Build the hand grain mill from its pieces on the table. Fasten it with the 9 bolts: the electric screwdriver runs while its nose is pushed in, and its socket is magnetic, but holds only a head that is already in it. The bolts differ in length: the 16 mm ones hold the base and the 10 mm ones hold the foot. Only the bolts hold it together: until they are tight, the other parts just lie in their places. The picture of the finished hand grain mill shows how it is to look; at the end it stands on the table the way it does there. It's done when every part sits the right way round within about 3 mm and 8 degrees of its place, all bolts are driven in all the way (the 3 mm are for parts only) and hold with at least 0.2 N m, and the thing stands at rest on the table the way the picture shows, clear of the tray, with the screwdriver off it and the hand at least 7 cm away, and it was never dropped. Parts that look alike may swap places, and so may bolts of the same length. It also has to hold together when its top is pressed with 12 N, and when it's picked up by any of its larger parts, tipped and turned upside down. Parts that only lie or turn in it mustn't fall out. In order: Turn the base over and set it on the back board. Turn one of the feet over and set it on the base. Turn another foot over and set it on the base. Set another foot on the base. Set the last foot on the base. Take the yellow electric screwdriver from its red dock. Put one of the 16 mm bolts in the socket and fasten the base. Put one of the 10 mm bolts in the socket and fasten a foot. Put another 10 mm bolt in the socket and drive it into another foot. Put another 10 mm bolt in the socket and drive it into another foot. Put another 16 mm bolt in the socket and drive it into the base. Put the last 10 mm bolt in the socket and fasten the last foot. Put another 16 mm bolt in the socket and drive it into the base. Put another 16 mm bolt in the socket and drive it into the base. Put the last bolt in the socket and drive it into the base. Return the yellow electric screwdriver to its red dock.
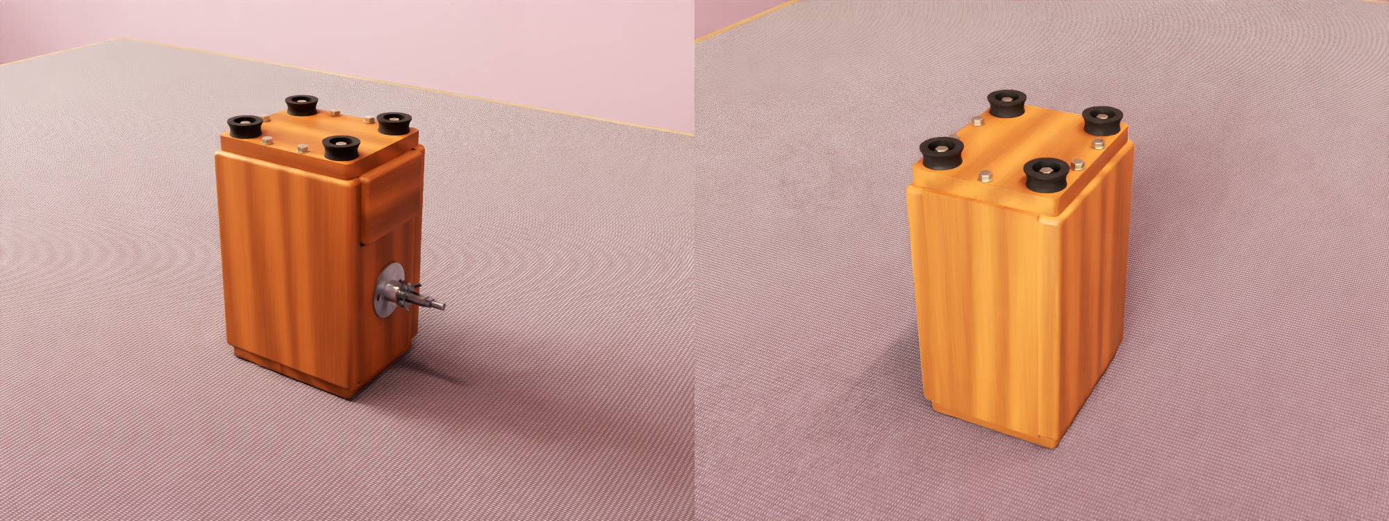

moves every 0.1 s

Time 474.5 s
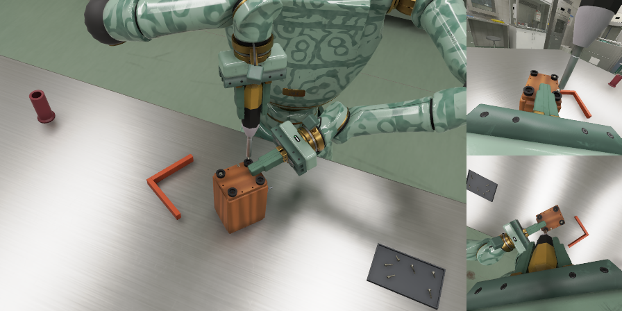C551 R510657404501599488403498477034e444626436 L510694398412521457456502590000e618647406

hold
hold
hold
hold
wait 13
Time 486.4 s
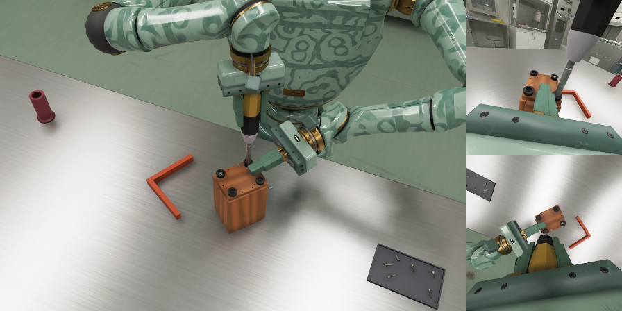C551 R509662404502599488403499477034e443631435 L510694398412521457456502590000e618647406

hold
hold
hold
hold
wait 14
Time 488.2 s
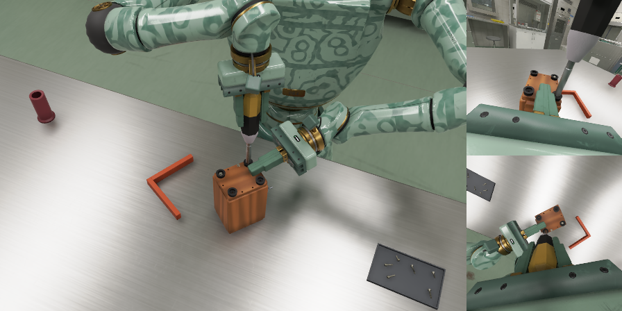C551 R509662404502599488403499477034e443631435 L510694398412521457456502590000e618647406

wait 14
R499501499
R499502498
R499503498
R500504498
R500505499
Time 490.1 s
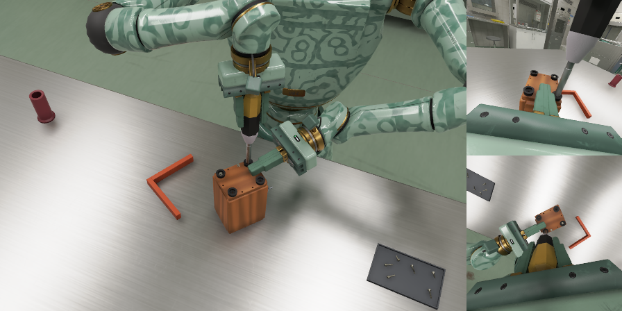C551 R510662404501599488403498477034e443631435 L510694398412521457456502590000e618647406

hold
hold
hold
R499504498
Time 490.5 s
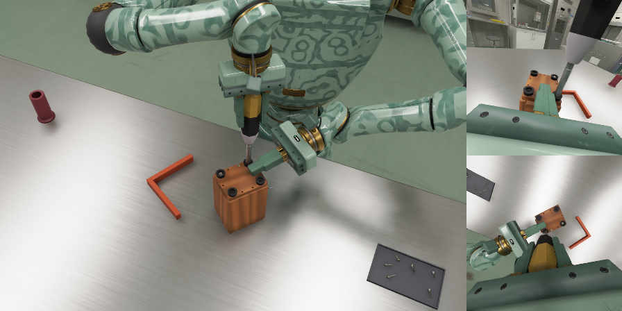C551 R510663404501599488403498477034e443631435 L510694398412521457456502590000e618647406

hold
hold
hold
hold
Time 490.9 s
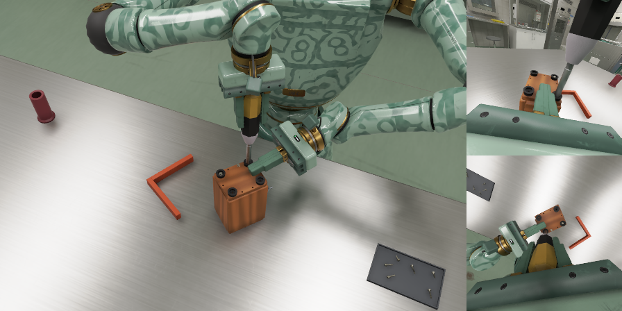C551 R510663404501599488403498477034e443631435 L510694398412521457456502590000e618647406

R499504499
hold
hold
hold
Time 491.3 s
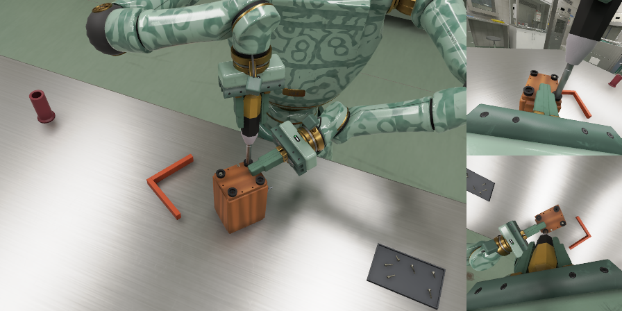C551 R509663404501599487403498477034e443631435 L510694398412521457456502590000e618647406

R500504498
hold
R499504498
hold
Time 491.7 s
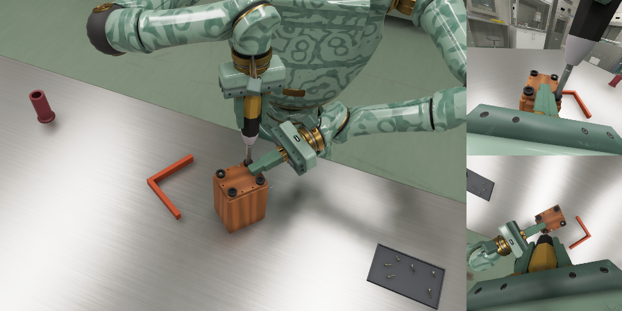C551 R510663404501599488403498477034e443631435 L510694398412521457456502590000e618647406

hold
hold
hold
hold
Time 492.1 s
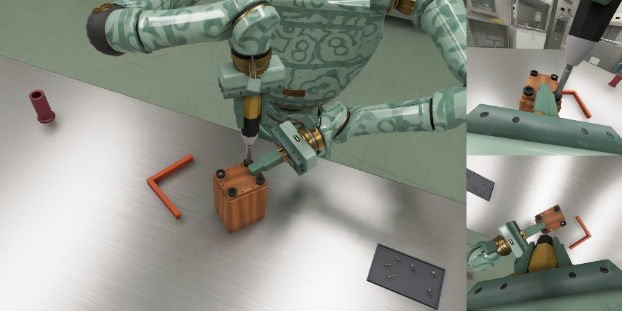C551 R509663404501599488403499477034e443631435 L510694398412521457456502590000e618647406

R499504498
hold
hold
hold
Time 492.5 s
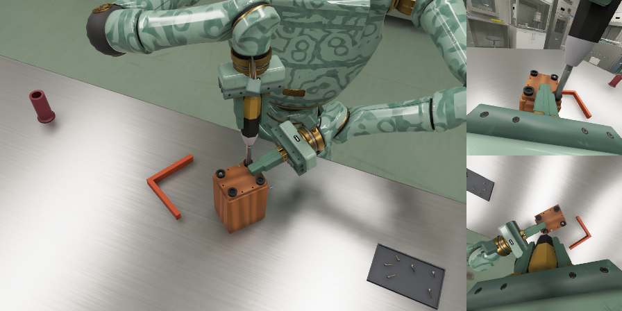C551 R509663404501599488403499477034e443632435 L510694398412521457456502590000e618647406

R500504499
hold
hold
R499504498
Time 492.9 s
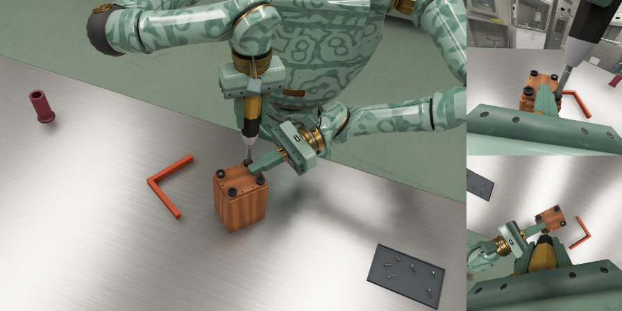C551 R510664404501599487403498477034e443631435 L510694398412521457456502590000e618647406

hold
hold
hold
hold
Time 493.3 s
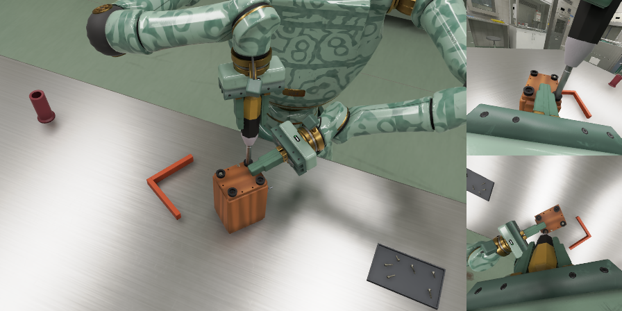C551 R510664404501599488403498477034e443632435 L510694398412521457456502590000e618647406

hold
hold
hold
hold
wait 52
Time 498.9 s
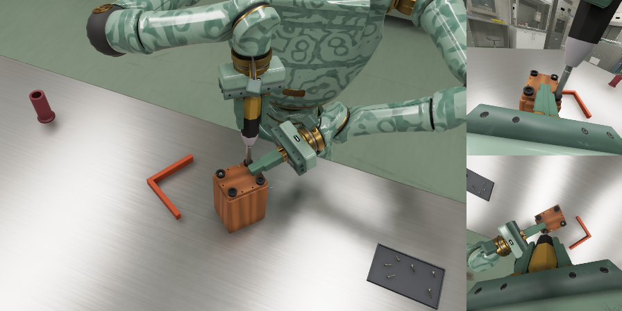C551 R510664404501599488403498477034e443632435 L510694398412521457456502590000e618647406

hold
hold
hold
hold
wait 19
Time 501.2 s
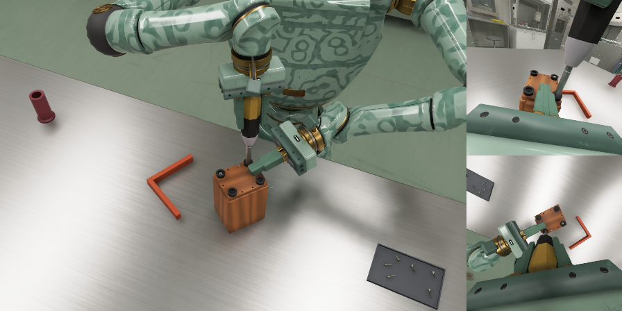C551 R510664404501599488403498477034e443632435 L510694398412521457456502590000e618647406

hold
hold
hold
hold
